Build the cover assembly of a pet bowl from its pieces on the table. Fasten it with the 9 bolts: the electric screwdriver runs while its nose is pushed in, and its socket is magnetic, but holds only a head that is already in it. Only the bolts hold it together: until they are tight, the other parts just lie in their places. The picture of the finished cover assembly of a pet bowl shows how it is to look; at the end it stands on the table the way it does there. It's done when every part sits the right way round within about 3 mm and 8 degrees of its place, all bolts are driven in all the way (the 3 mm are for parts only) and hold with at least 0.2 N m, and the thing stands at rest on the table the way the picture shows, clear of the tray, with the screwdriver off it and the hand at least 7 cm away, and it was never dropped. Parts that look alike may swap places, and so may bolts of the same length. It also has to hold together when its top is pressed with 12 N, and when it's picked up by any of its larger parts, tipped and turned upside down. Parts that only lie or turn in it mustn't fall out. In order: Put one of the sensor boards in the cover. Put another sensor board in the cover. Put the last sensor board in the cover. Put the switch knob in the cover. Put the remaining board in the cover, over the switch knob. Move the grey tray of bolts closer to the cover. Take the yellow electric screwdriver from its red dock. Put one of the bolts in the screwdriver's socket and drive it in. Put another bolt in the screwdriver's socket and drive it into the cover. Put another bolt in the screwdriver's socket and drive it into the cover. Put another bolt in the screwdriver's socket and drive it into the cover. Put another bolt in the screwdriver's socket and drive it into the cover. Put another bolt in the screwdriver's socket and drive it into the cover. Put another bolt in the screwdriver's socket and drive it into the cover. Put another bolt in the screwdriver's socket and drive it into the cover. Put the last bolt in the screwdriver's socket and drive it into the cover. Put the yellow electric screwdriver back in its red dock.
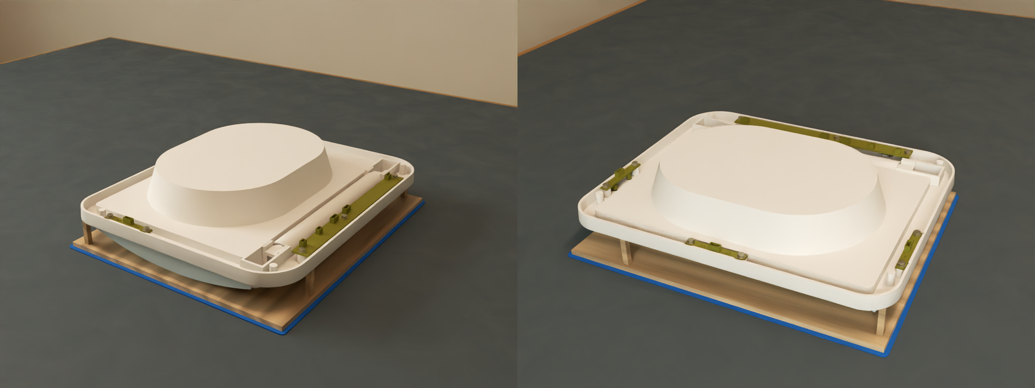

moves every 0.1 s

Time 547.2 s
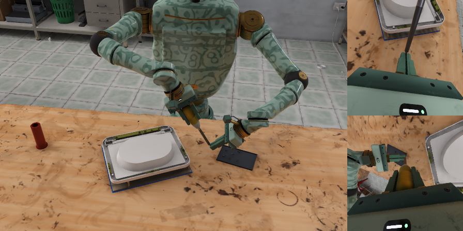C537 R522684490549587494414548485033e436627534 L540715488429570508512501599002e628669537

R498497502
R499497502
R499496501
hold
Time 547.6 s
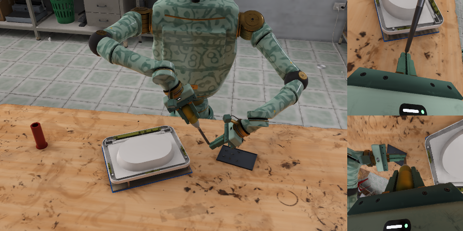C537 R522683490550587494414548485033e435626534 L540715488428569508512501599002e628669537

R499497501
hold
hold
hold
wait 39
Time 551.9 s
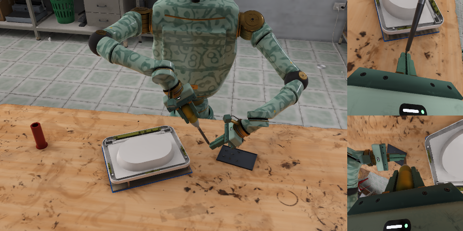C537 R521682490550587494414548485033e435626534 L540715488428569508512501599002e628669537

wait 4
R499499500500499499500
R500500500
hold
R501500501
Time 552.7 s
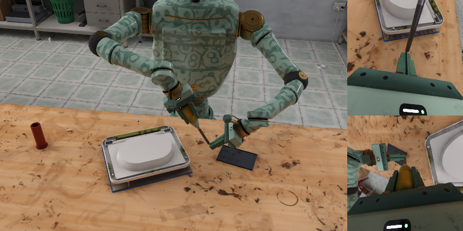C537 R521683490550586495414549484033e435627534 L540715488428569508512501599002e628669537

R501500501
R501500500
R501501500
R502502501
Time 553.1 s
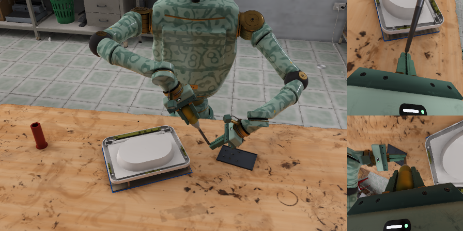C537 R522683490550586494414549484033e435627534 L540715488428569508512501599002e628669537

R502502501
R503502501
R503503501
R503503501
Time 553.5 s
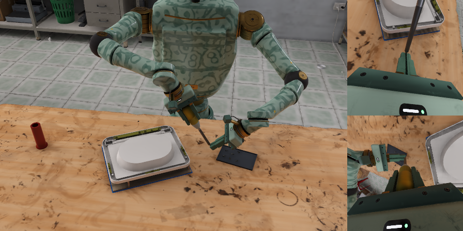C537 R522684490550586494414549484033e436628534 L540716488429570508512501599002e628669537

R502504501
R502504501
hold
R503503501 L498495500500500502500
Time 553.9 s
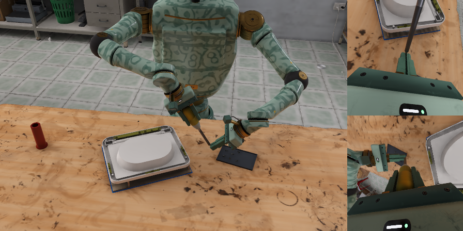C537 R522685489550586495414549484033e436628534 L540716488429570508512501599002e628669537

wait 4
L497495501
hold
hold
R500501501
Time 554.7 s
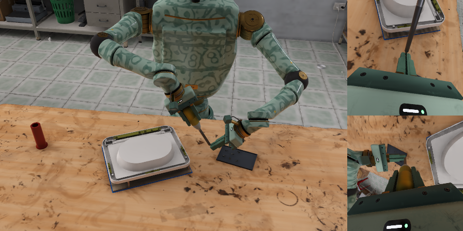C537 R523685489550586495414549484033e436628533 L540716488429570508512501599002e628669537

R499500501
R499500502
R500500502
hold
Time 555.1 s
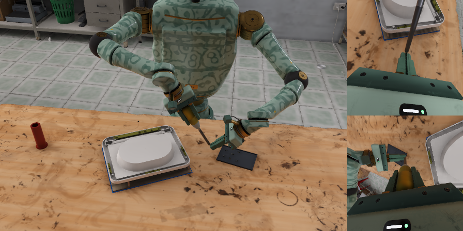C537 R522684490551586494414549484033e435628534 L540716488429570508512501599002e628669537

hold
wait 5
R500500501
R500499501
R499498501
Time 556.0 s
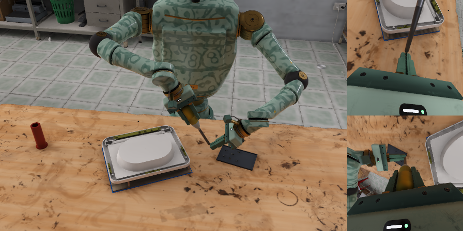C537 R522684490550586494414549484033e435628534 L540715488428569508512501599002e628669537

R499497501
R499497501
R499497501
R499497501
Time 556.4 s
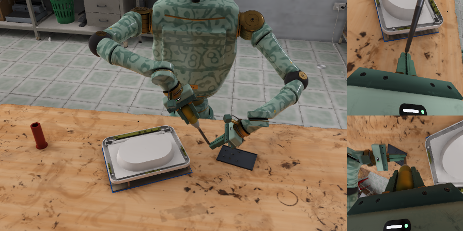C537 R521683490550586494414549484033e435627534 L540715488428569508512501599002e628669537

R499496502
hold
hold
hold
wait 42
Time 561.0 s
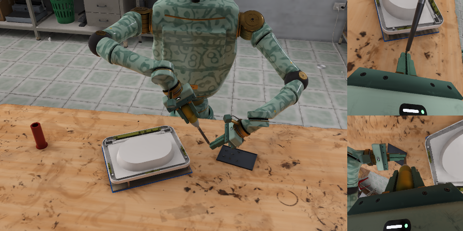C537 R521682490550586495414549484033e434627534 L540715488428569508512501599002e628669537

R500499500499501500500
hold
R500499500
hold
R501500501
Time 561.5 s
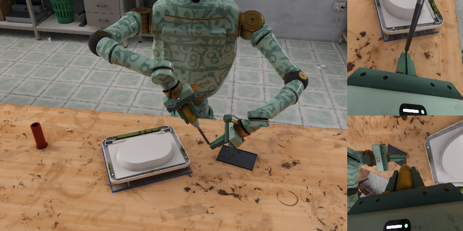C537 R521683490550586494414549484033e434627534 L540715488428569508512501599002e628669537

R501500501
R501500501
R501500500
R501501500e503497499
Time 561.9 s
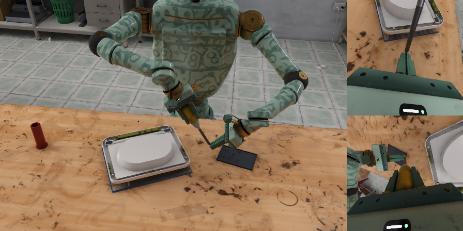C537 R522683490550586494414549484033e435627534 L540715488428569508512501599002e628669537

R502502500
R502502501499500501500
R502504501
hold
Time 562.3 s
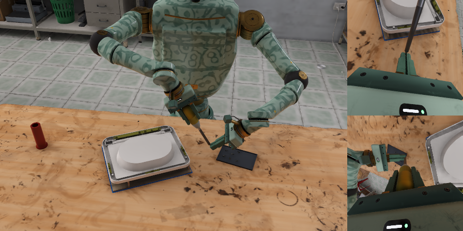C537 R522684490550587494414548484033e436626534 L540715488428569508512501599002e628669537

R501504500 L498497501
R502504500
R502504501
R502503501
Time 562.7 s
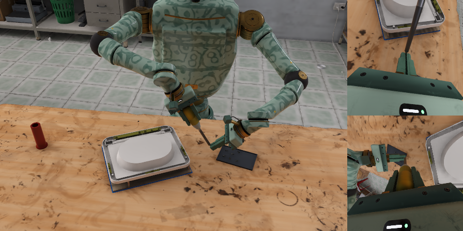C537 R523685490550587494414548484033e436627534 L540716488429570508512501599002e628669537

hold
hold
R502503501
hold
R502503500
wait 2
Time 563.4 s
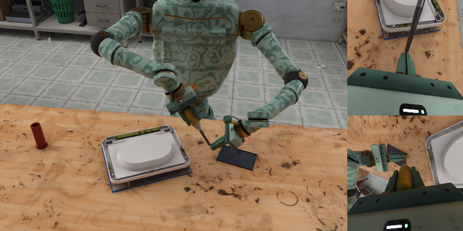C537 R523685490550587494414548484033e436627533 L540716488429570508512501599002e628669537

R500501501
R499500501
R499499501
R500499501
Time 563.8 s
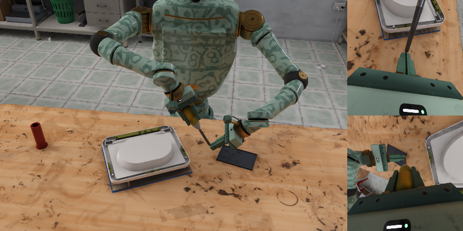C537 R522684490550587494414548484033e436627534 L540716488429570508512501599002e628669537

hold
hold
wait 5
R500501501
R499499501
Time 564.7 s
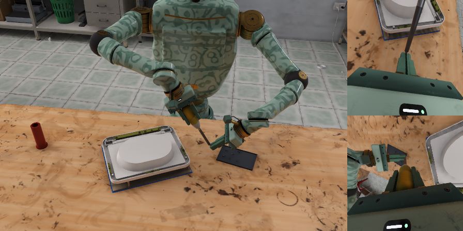C537 R522684490550586494414548484033e436626534 L540716488428569508512501599002e628669537

R498497501
R499497501
R499497501
R498497501
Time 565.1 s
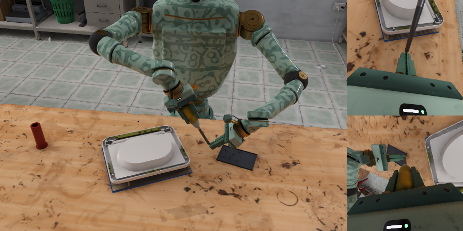C537 R522683490550587493414548484033e435626534 L540715488428569508512501599002e628669537

R498496500
hold
R499497500
hold
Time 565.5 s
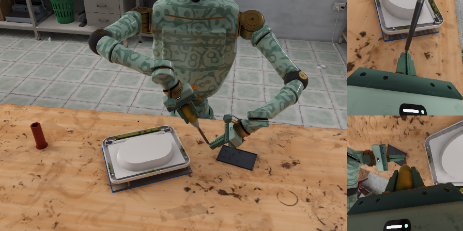C537 R521682490549587493414548484033e435625534 L540715488428569508512501599002e628669537

hold
R500499501
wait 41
R500499501
R500500501501500499500
R500501501
hold
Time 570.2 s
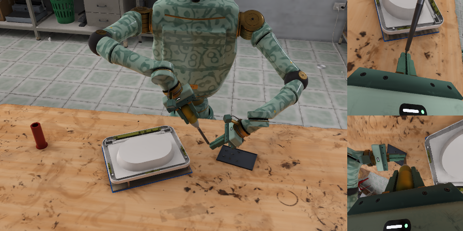C537 R521683490550586494414549485033e435626534 L540715488428569508512501599002e628669537

R501500501
hold
R501500501
R501501501
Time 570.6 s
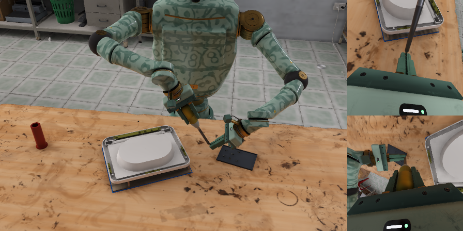C537 R521683490550586494414549485033e435626534 L540715488428569508512501599002e628669537

hold
R501502501
R502503501
R502504501
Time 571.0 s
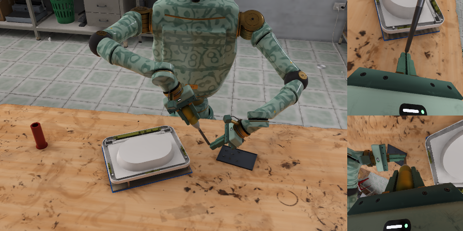C537 R522684490550586494414549485033e435627534 L540715488428569508512501599002e628669537

R502504501
R503504501
hold
R503503501
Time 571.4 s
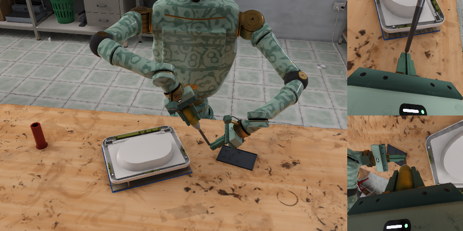C537 R522685490550586494414549485033e435627534 L540716488429570508512501599002e628669537

hold
R503504501
hold
R502503501
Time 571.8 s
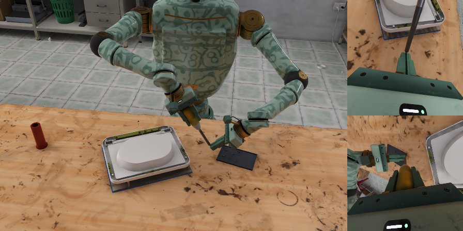C537 R523685490550586494414549485033e436628534 L540716488429570508512501599002e628669537

hold
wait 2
R502504501
R501503501
R500501501
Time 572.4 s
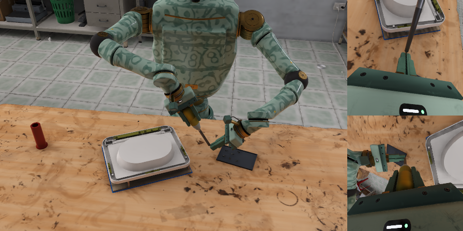C537 R523686490550586494414549485033e436628534 L540716488429570508512501599002e628669537

R500499501
R501499501
R501499501
hold
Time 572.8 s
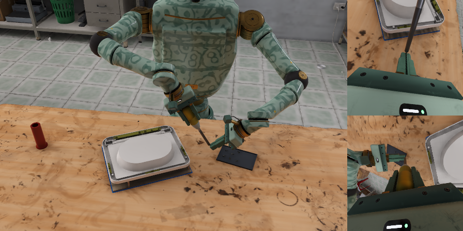C537 R522685490550586494414549485033e436627534 L540716488429570508512501599001e628669537

hold
hold
hold
hold
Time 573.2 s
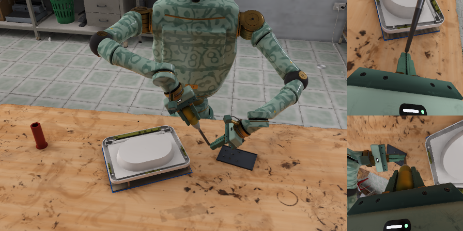C537 R522685490550586494414549485033e435627534 L540715488428569508512501599001e628669537

hold
hold
R500499501
R499497501
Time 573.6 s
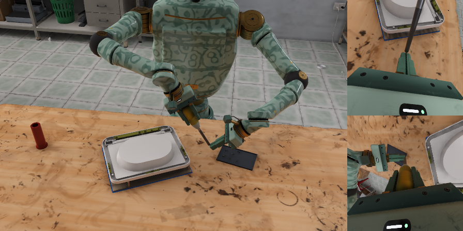C537 R522684490550586494414549485033e435627534 L540715488428569508512501599001e628669537

R499496501
R499496501
R499496501
R498496501
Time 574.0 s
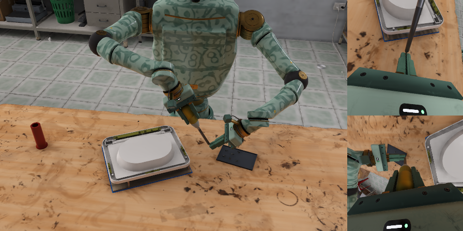C537 R521683490550586494414549485033e435627534 L540715488428569508512501599002e628669537

R498496501
hold
hold
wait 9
R499497501 L500500500
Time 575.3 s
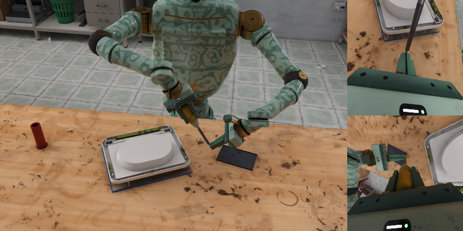C537 R521683490550586494414549485033e434626534 L540715488428569508512501599002e628669537

R497492501 L502503500499501500500
R494488502 L505506500497504499500
R492487502 L509509500492509497500
R493488501 L512510500488514495500
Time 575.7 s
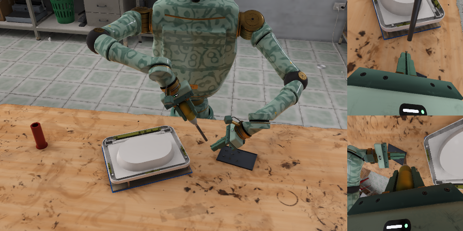C537 R519680490550586494414549485033e432624535 L541717487429570508517505598002e627670537

L514509500485518494500
R499497501 L515506500483521494500
L515504499482523493500
L515502499483524493500
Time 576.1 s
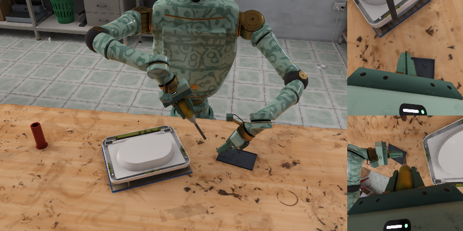C537 R518677490550586494414549485033e432624536 L548721487440579510549527583002e628669537

L516501499484524493500
L518501500485524493500
L517500499486525493500
L516499498486525493500
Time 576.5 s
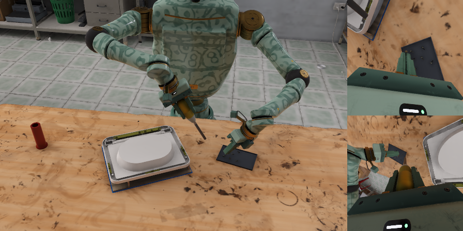C537 R518677490550586494414549485033e432624536 L555721487451586511575536555002e628667536

L516499498487525493500
L516498499488526492500
L516498498488526492500
L516499498489526492500
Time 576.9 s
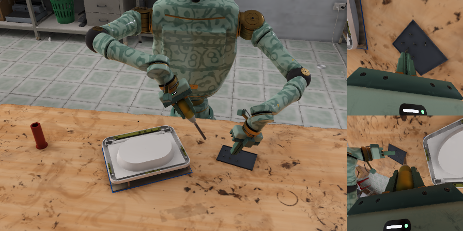C537 R518677490550586494414549485033e432624536 L563721485467594509594532509002e629664535

L515500498490527492500
L515500498491527492500
L513501499492527492500
L513502498493527491500
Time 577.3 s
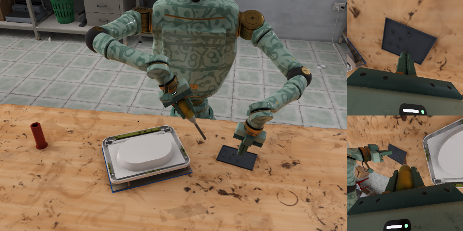C537 R518677490550586494414549485033e432624536 L569721484482598506592519465002e629663534

L513504498494527491500
L512507499494525491500
L509511500495521492500
L506512500497515494500
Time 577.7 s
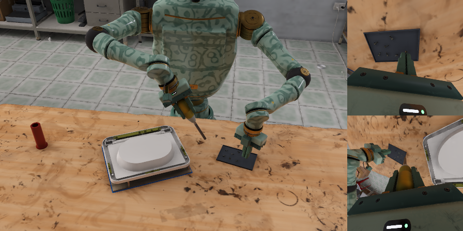C537 R518677490550586494414549485033e432624536 L574725484496600502574504432002e628664534

L503510500499508497500
L501507500499503499500
L500504501
hold
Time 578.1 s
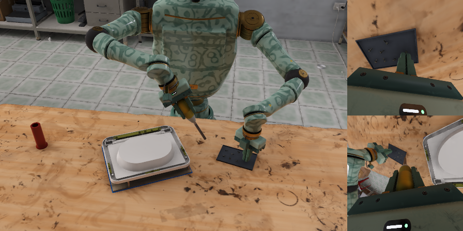C537 R518677490550586494414549485033e432624536 L575728484500600501568501427002e627666534

hold
L500499500
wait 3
L500501501
L500503501
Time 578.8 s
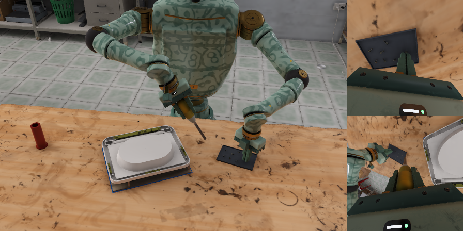C537 R518677490550586494414549485033e432624536 L575729484499600500568501427002e627666534

L500504500
L500503500
L500502501
L500501501
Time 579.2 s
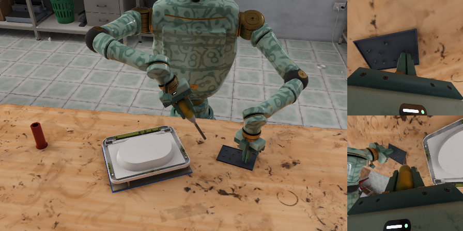C537 R518677490550586494414549485033e432624536 L575730484499600500568501427002e626667534

L500501500
hold
L500500501
L500500501
L500501501
hold
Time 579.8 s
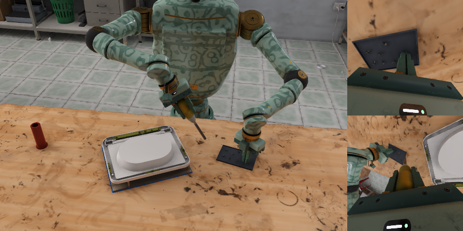C537 R518677490550586494414549485033e432624536 L575731484499600500568501427002e626667534

L500499501
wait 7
L500500500500500500514
L499500500500500500508
hold
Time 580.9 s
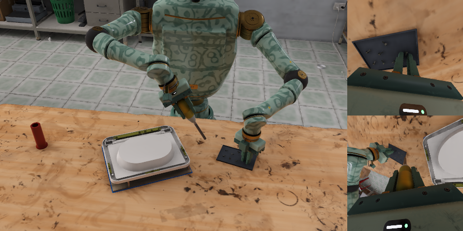C537 R518677490550586494414549485033e432624536 L575731484499600501568501427010e626667534

hold
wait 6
L500498501
L500496501
L500494501
